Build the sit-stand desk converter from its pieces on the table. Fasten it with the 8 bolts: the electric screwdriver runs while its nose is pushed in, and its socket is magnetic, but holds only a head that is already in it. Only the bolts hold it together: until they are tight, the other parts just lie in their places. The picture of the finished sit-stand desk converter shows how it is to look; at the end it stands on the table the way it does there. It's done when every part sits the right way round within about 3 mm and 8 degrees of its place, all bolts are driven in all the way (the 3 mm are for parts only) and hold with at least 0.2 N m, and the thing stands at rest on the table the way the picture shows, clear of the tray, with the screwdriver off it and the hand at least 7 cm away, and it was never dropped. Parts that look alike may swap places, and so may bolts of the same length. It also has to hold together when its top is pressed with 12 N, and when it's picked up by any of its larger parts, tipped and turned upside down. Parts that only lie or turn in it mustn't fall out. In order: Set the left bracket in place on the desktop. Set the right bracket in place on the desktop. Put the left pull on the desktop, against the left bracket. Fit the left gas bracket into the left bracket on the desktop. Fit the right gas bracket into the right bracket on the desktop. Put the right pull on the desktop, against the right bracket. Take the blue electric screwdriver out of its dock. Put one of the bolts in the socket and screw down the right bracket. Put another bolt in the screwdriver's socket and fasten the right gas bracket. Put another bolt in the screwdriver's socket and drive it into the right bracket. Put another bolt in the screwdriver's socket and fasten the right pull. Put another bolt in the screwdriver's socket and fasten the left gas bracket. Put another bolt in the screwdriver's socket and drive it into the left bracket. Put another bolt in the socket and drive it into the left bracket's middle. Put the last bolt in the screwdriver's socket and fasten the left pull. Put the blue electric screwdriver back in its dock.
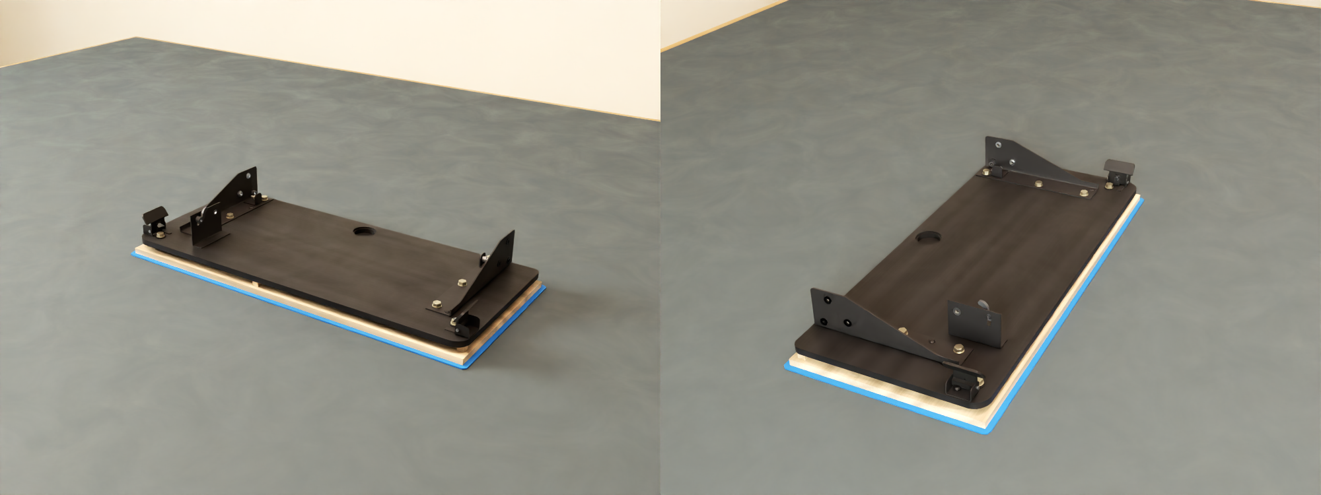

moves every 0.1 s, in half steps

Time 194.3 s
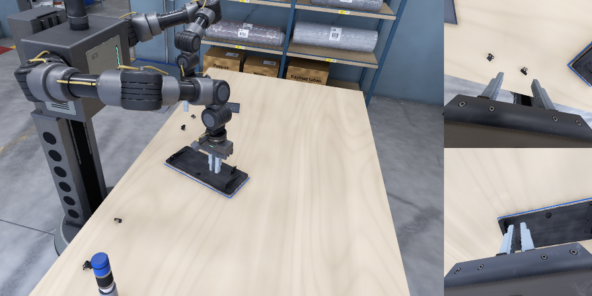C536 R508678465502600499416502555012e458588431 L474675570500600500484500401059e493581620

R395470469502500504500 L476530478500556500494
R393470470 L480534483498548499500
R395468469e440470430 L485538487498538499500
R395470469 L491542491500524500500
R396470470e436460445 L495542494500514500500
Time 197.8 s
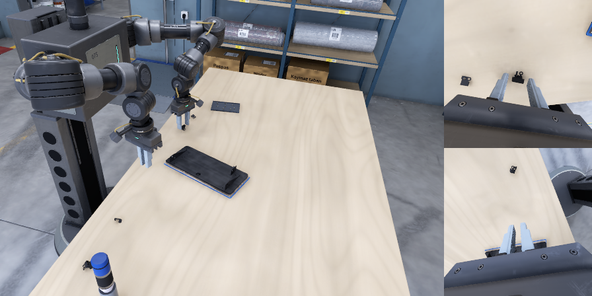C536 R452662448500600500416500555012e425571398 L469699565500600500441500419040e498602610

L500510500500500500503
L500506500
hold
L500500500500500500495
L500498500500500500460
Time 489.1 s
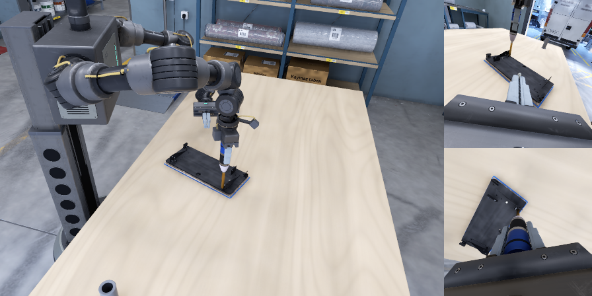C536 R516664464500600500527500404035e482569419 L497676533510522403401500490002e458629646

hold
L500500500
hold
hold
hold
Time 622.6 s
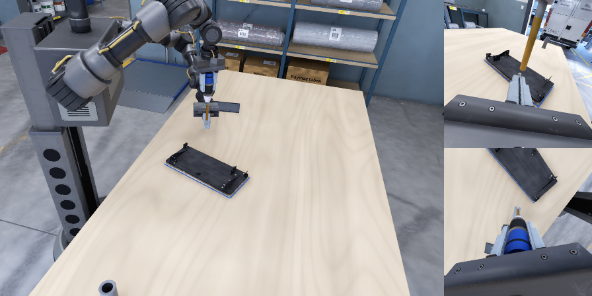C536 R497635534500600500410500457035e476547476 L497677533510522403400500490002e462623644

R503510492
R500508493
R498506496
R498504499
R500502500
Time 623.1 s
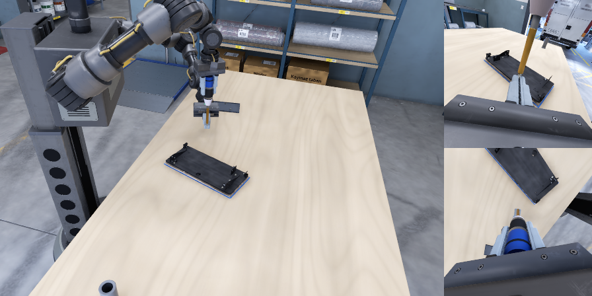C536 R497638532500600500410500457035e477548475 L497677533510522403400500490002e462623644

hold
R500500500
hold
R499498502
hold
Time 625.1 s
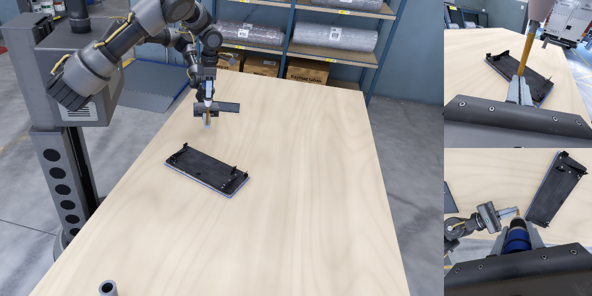C536 R497639533500600500513500401035e472543478 L497677533510522403400500490001e462623644

R498498499500456500500
R498500499501478498500
hold
R500498500
hold
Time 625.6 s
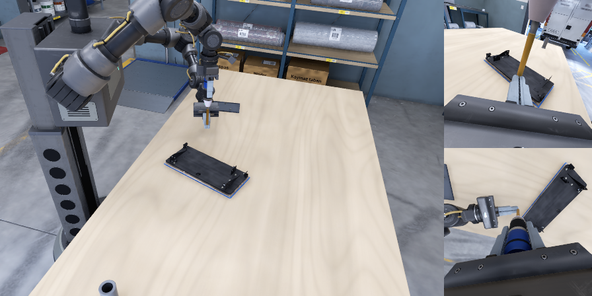C536 R497639533500600500527500404035e471542479 L497677533510522403400500490001e462623644

hold
R500498500500500500500
hold
hold
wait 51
L500500500500500500514
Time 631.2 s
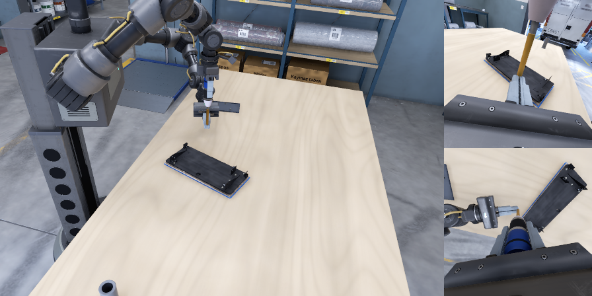C536 R497639533500600500527500404035e471542479 L497677533510522403400500490002e462623644

L500500500500500500512
hold
hold
hold
hold
L499500502
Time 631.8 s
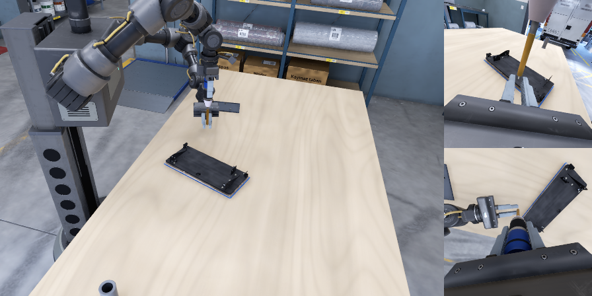C536 R497639533500600500527500404035e471542479 L498677533510522403400500490014e462623644

R498494499 L498498506
R498490499 L498496513
R498488496 L498494520
R493488493 L498494530500498503500
R483494483 L498494543504498508500
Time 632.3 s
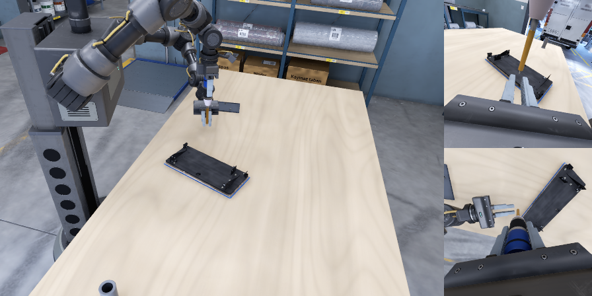C536 R497638532500600500527500404035e470541478 L497676536510522403400500490014e460622647

R473502473e493486475 L505494555510494517505
R461512462 L512496563516490529500
R454522455 L519502570524484542503
R447534450 L527508579531478552500
R449540451 L534512583536472560500e488442516
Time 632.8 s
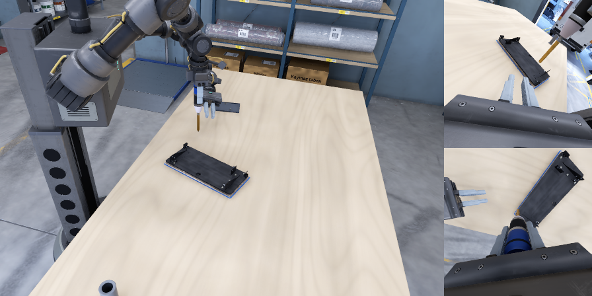C536 R487643522501600500527500404035e471539469 L501676554511541410407474476017e455610655

R456540459e512510477 L537514586539466562500
R466538468 L539514590541458564503
R478532479 L536516590543454560500
R490520490 L538512591544450556505
R496514495 L537512593544444551500
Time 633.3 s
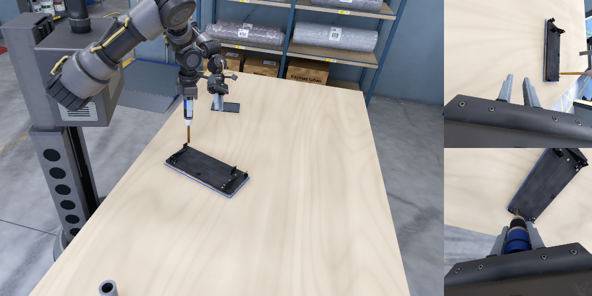C536 R480652515500600500527500404035e474543465 L510680577509574434447447434022e456597654

R498508499 L536512590545442547500
L538510591544438541500
L537510593546434535503
L537510593545432530500
L536510587544436524500
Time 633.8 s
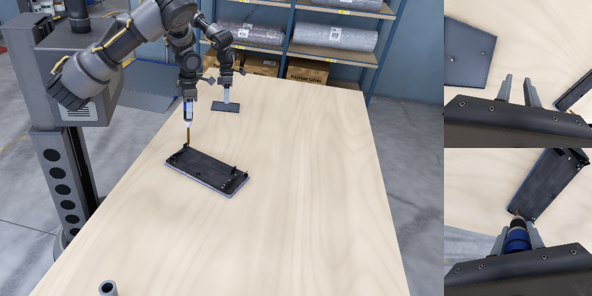C536 R480653515500600500527500404035e475544466 L519682601505595470511470405025e463588645

L532514579542440518500
L527520566535450513500e534520453
L518528550527462507500
L511536533519476504500
L507542517512488501500
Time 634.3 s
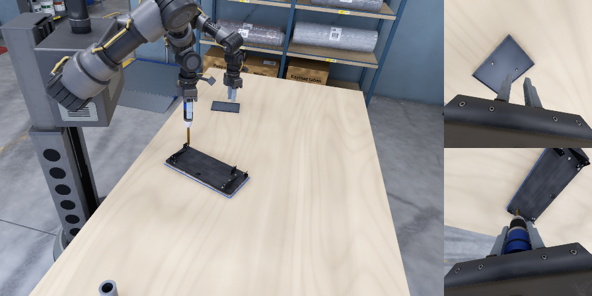C536 R480653515500600500527500404035e475544465 L525688616501600498550498414025e470592634

L503544507504494501500
L500538500
L498530499
L500518500
L500512500
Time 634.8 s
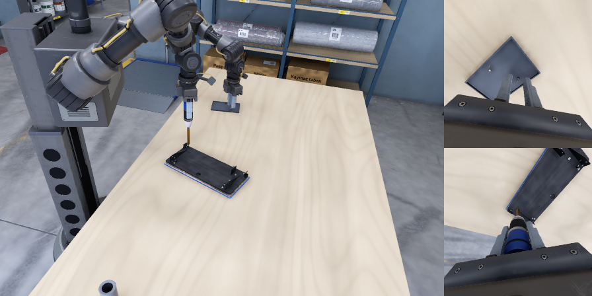C536 R480653515500600500527500404035e475544465 L525696617500600500553500415025e472598632

L500504500
hold
hold
hold
hold
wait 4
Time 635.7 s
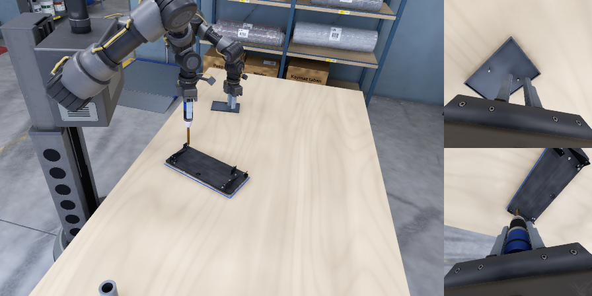C536 R480653515500600500527500404035e475544465 L525697617501600500553500415025e472599632

hold
hold
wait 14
L500500500500500500496
R500500500
R498506499 L500502500500500500489
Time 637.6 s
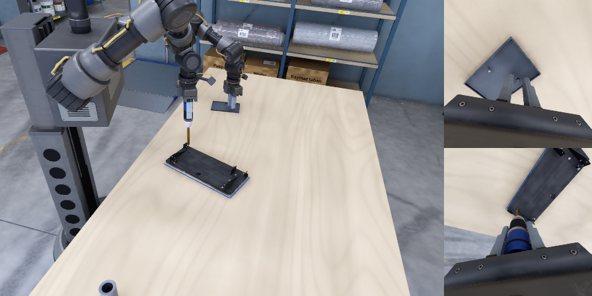C536 R480653515500600500527500404035e475544466 L525697617501600500553500415014e472599632

R500514497 L501506498
R500520497 L501510498
R498522499e510512510 L500512500
R498522499 L500512500
R500518500 L498510499
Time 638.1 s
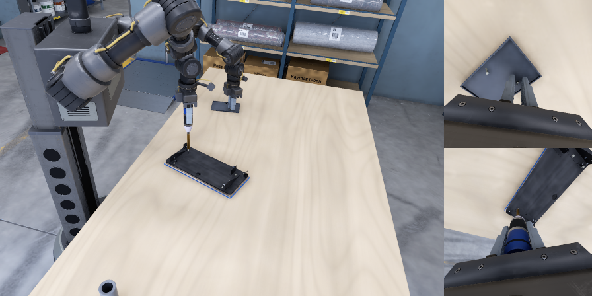C536 R480659515500600500527500404035e477547467 L526700617501600500553500415014e473600632

R500514500 L498506499500500500493
R500508500 L501502498
R498504499
R498502499
R500502500
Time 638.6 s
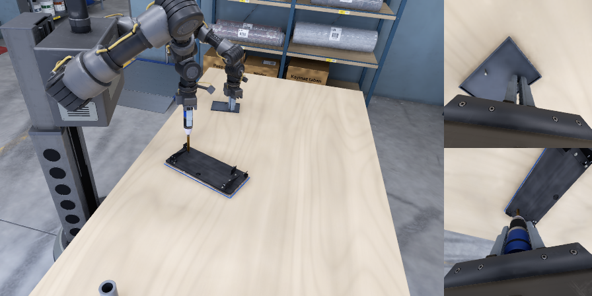C536 R480661514500600500527500404035e479549468 L526701617500600500553500415006e473601631

L499500502500500500497
L500500503
L500500507
L502500511
L502500511
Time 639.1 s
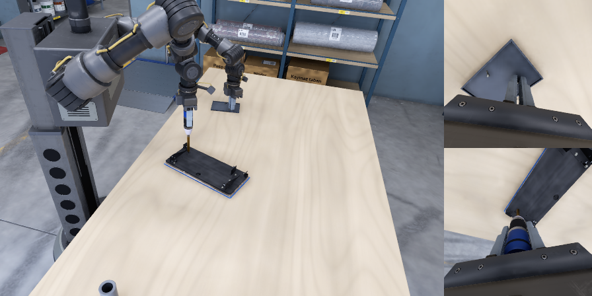C536 R480662515500600500527500404035e479549468 L526701619500600500553500415006e473601632

L501500508500500500506
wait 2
L500500500
hold
L500496500
L500492500501500498503
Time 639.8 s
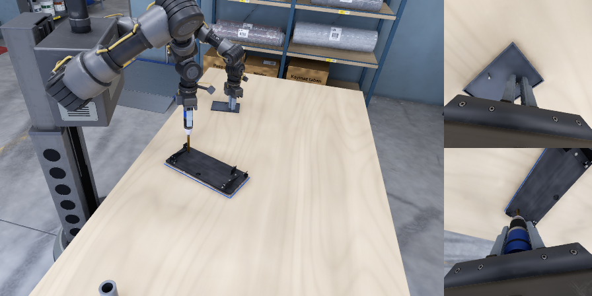C536 R480662515500600500527500404035e479549468 L526701619500600500553500415012e473601632

L498488499
L492484497500500500508
L487484493500498500500
L483490490500496500503
L484494488
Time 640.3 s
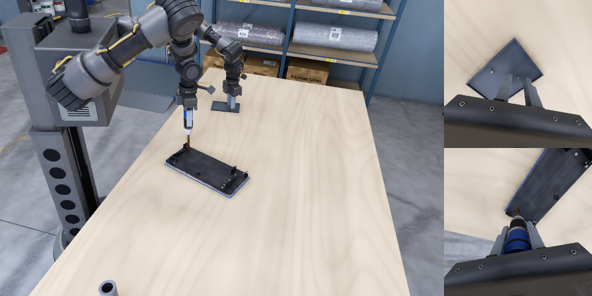C536 R480662515500600500527500404035e479549468 L525698618501600500553500415026e471598634

L487496491
L492498494
hold
hold
hold
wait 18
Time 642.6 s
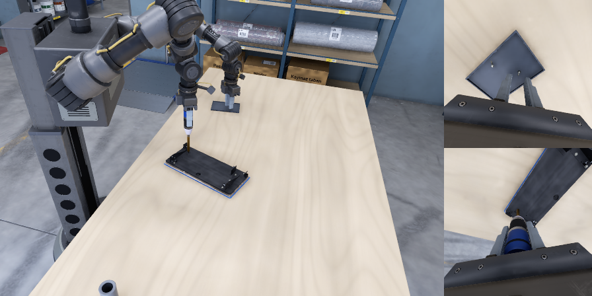C536 R480662515500600500527500404035e479549468 L522697617501600500554500416026e471598635

L500500500500498500494
L500502500
L498506499500500500488
L498510499
L497514500
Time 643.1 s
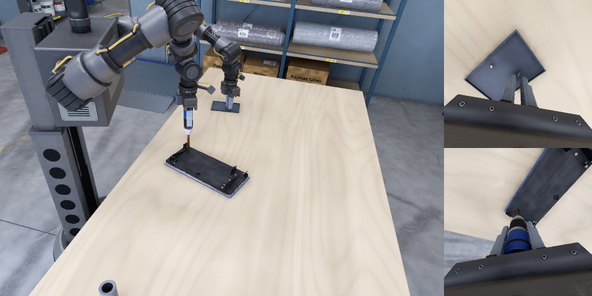C536 R480662515500600500527500404035e479549468 L522699617501600500554500416012e471599635

L499514502
L500512500
L500508500
L498504499500500500503
L500502500500500500488
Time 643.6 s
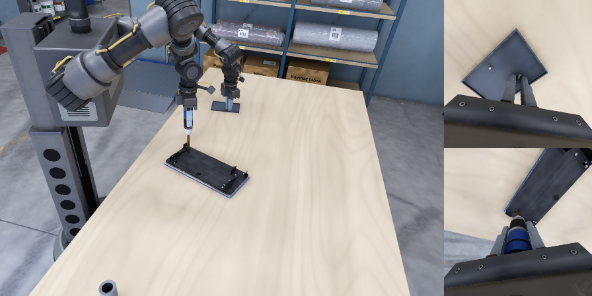C536 R480662515500600500527500404035e479549468 L522701617501600500554500416012e471601635

hold
hold
hold
hold
hold
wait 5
